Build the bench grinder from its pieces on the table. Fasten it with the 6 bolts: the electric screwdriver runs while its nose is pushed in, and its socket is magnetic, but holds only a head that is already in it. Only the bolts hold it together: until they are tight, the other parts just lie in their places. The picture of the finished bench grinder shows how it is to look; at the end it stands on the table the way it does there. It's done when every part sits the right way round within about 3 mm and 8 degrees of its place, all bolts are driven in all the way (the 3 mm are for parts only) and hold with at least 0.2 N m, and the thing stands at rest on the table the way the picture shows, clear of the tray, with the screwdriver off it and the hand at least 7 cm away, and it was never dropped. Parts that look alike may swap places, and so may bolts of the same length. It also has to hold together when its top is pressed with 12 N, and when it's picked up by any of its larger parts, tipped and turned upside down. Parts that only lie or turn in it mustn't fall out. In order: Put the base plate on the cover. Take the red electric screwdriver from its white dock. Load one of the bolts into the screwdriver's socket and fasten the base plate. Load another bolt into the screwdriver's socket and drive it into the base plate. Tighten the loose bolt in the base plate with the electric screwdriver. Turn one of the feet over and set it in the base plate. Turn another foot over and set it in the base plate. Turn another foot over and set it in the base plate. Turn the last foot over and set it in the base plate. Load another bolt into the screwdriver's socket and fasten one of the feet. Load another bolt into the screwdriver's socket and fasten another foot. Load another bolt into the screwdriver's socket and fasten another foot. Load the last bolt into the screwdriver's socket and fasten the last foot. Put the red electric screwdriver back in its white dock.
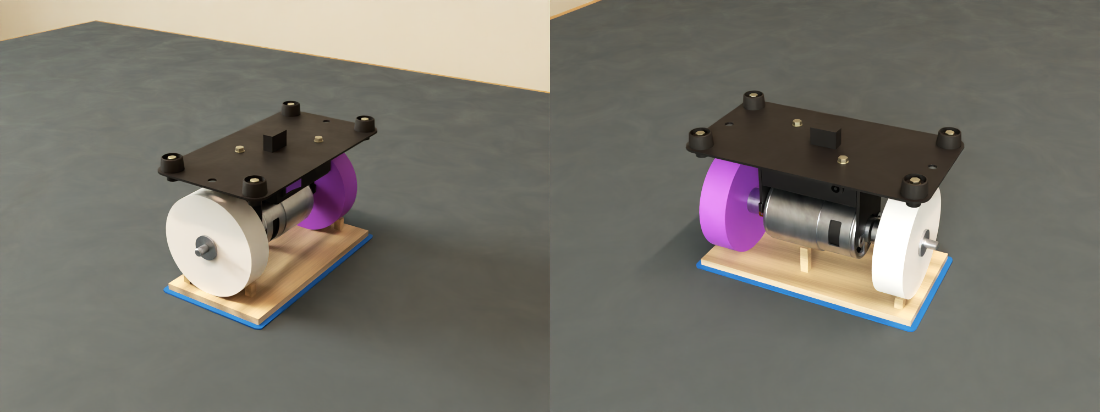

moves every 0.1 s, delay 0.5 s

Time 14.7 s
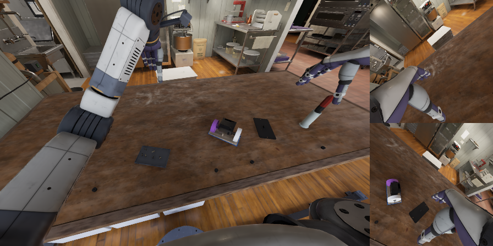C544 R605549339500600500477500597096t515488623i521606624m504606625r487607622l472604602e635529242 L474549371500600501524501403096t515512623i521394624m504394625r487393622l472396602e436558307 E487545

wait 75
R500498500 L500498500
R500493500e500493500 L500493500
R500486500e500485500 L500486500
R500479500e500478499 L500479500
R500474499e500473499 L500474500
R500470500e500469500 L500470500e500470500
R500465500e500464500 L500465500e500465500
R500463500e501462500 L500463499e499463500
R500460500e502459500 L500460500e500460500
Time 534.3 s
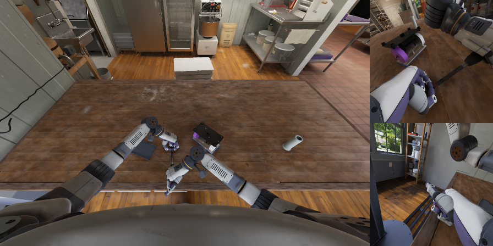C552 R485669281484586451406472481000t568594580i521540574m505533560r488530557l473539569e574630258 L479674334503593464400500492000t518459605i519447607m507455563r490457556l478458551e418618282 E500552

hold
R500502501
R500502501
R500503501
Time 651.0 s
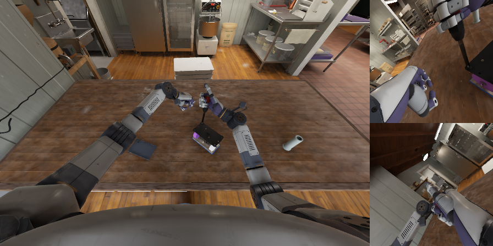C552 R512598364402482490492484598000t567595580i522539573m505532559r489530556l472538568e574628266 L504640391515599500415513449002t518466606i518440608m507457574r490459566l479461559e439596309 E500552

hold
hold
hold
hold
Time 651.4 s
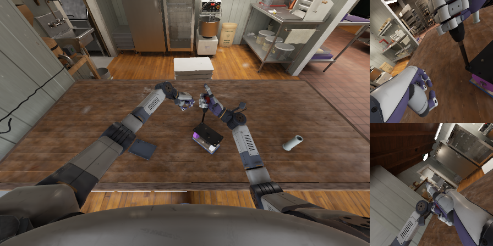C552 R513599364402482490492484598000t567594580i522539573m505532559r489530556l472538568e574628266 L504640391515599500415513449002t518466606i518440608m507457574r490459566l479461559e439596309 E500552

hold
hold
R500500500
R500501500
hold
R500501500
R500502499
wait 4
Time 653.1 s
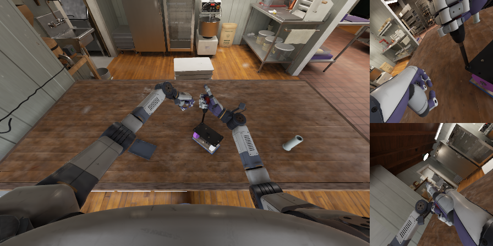C552 R513600364402483489492483598000t567594580i522539573m505532559r489530556l472538568e574628266 L504640391515599500415513449002t518466606i518440608m507457574r490459566l479461559e439596309 E500552

R499501500
R499501499
hold
R499501499
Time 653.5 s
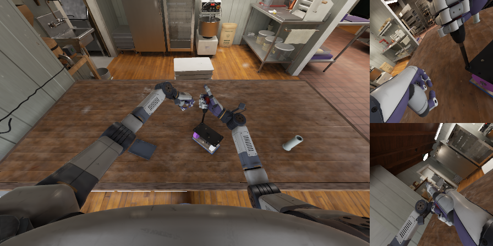C552 R512600364402483490492483598000t567594580i522539573m505532559r489530556l472538568e572629266 L504640391515599500415513449002t518466606i518440608m507457574r490459566l479461559e439596309 E500552

hold
R499500499
R499500499
hold
R499501500
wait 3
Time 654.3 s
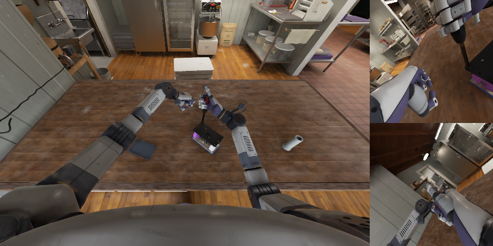C552 R512600364402483489492483598000t567594580i522539573m505532559r489530556l472538568e572629265 L504640391515599500415513449002t518466606i518440608m507457574r490459566l479461559e439596309 E500552

hold
hold
Re487503497
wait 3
R501500501e505500500
R501501501e508499500
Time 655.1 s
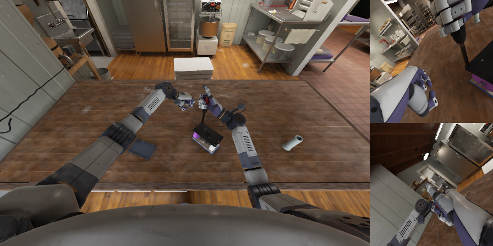C552 R512600363402484489492483598000t567594580i522539573m505532559r489530556l472538568e571629265 L504640391515599500415513449002t518466606i518440608m507457574r490459566l479461559e439596309 E500552

R501502501
Re507498500
R500503500e508499499
R500504501e509498499
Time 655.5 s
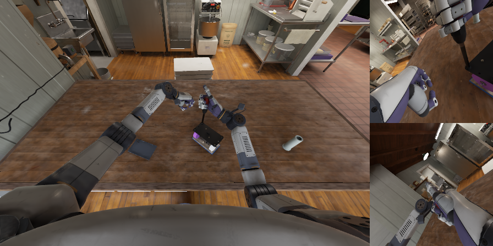C552 R512600363402484489492483598000t567594580i522539573m505532559r489530556l472538568e569629265 L504640391515599500415513449002t518466606i518440608m507457574r490459566l479461559e439596309 E500552

R500505500e507499499
hold
R500504500
hold
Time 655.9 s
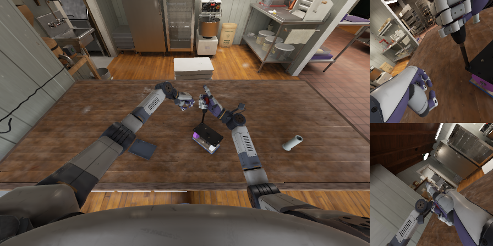C552 R512600364402483489492483598000t567594580i522539573m505532559r489530556l472538568e572629265 L504640391515599500415513449002t518466606i518440608m507457574r490459566l479461559e439596309 E500552

hold
hold
hold
hold
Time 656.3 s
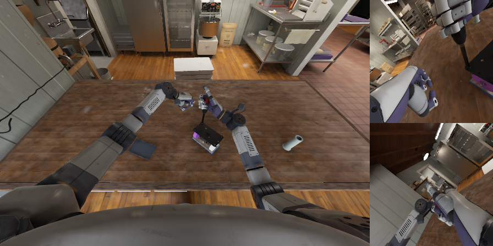C552 R512601364402484489492483598000t567594580i522539573m505532559r489530556l472538568e575628266 L504640391515599500415513449002t518466606i518440608m507457574r490459566l479461559e439596309 E500552

hold
hold
hold
hold
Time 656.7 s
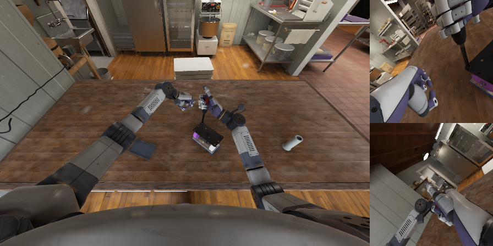C552 R512601364402484489492483598000t567594580i522539573m505532559r489530556l472538568e575628266 L504640391515599500415513449002t518466606i518440608m507457574r490459566l479461559e439596309 E500552

hold
hold
hold
hold
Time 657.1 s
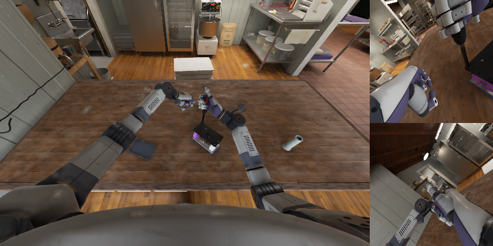C552 R512601364402484489492483598000t567594580i522539573m505532559r489530556l472538568e575628266 L504640391515599500415513449002t518466606i518440608m507457574r490459566l479461559e439596309 E500552

hold
R500503501
R500504501
hold
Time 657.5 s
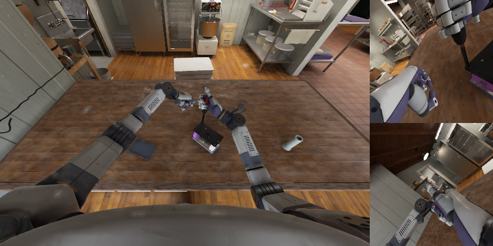C552 R512601364402484489492483598000t567594580i522539573m505532559r489530556l472538568e575628266 L504640391515599500415513449002t518466606i518440608m507457574r490459566l479461559e439596309 E500552

hold
hold
R500504501
hold
R500504500
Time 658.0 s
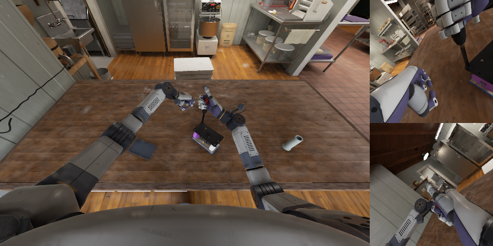C552 R512601364402484489492483598000t567594580i522539573m505532559r489530556l472538568e575628266 L504640391515599500415513449002t518466606i518440608m507457574r490459566l479461559e439596309 E500552

hold
hold
R500504501
hold
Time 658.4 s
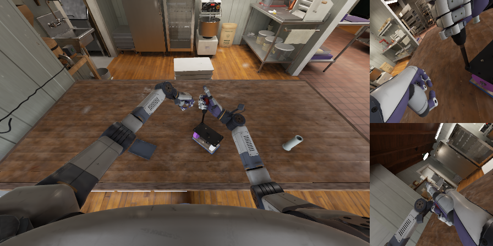C552 R512601364402484489492483598000t567594580i522539573m505532559r489530556l472538568e575628266 L504640391515599500415513449002t518466606i518440608m507457574r490459566l479461559e439596309 E500552

hold
R501504500
hold
hold
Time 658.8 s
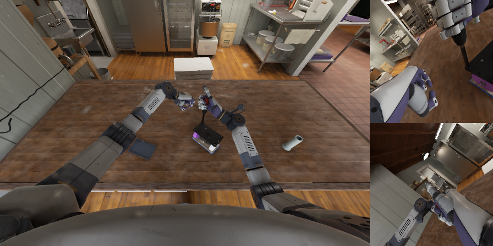C552 R512601364402484489492483598000t567594580i522539573m505532559r489530556l472538568e575628266 L504640391515599500415513449002t518466606i518440608m507457574r490459566l479461559e439596309 E500552

R500504501
hold
R500504501
hold
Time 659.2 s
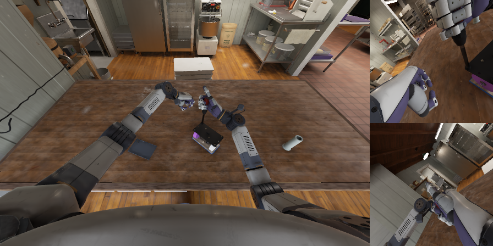C552 R512601364402484489492483598000t567594580i522539573m505532559r489530556l472538568e575628266 L504640391515599500415513449002t518466606i518440608m507457574r490459566l479461559e439596309 E500552

hold
R500504501
hold
R500504500
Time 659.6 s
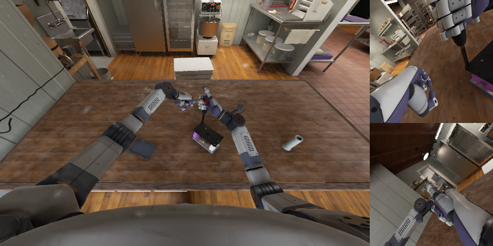C552 R512602364402484489492483598000t567594580i522539573m505532559r489530556l472538568e574628266 L504640391515599500415513449002t518466606i518440608m507457574r490459566l479461559e439596309 E500552

R501504500i500500497l500500498
hold
hold
R500504501
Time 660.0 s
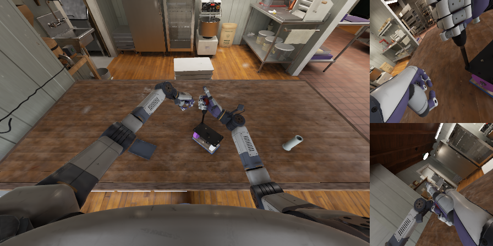C552 R512602364402484489492483598000t567594580i522539572m505532559r489530556l472538568e574628266 L504640391515599500415513449002t518466606i518440608m507457574r490459566l479461559e439596309 E500552

hold
Re468508495
hold
hold
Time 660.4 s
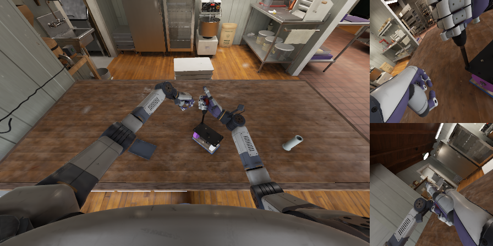C552 R512602364402484489492482598000t568594580i522539572m505532559r489530556l472538568e574628266 L504640391515599500415513449002t518466606i518440608m507457574r490459566l479461559e439596309 E500552

hold
hold
hold
hold
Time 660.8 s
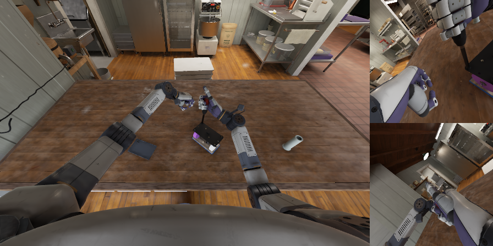C552 R512602364402484489492482598000t568594580i522539572m505532559r489530556l472538568e571629266 L504640391515599500415513449002t518466606i518440608m507457574r490459566l479461559e438596309 E500552

hold
hold
hold
hold
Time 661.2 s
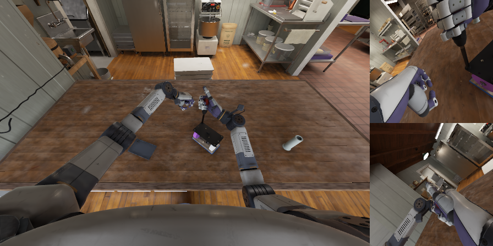C552 R512602364402484489492482598000t568594580i522539572m505532559r489530556l472538568e567630265 L504640391515599500415513449002t518466606i518440608m507457574r490459566l479461559e438596309 E500552

hold
hold
hold
hold
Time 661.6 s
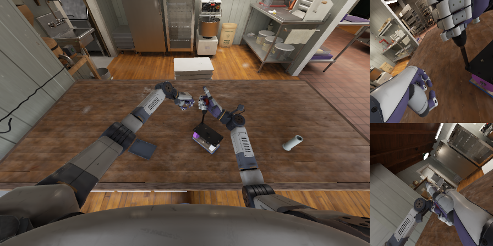C552 R512602364402484489492483598000t568594580i522539572m505532559r489530556l472538568e567630265 L504640391515599500415513449002t518466606i518440608m507457574r490459566l479461559e439596309 E500552

hold
hold
hold
hold
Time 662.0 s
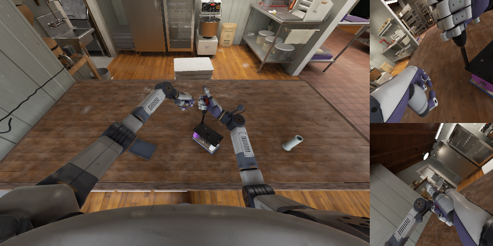C552 R512602364402484489492482598000t568594580i522539572m505532559r489530556l472538568e567630265 L504640391515599500415513449002t518466606i518440608m507457574r490459566l479461559e439596309 E500552

hold
hold
hold
hold
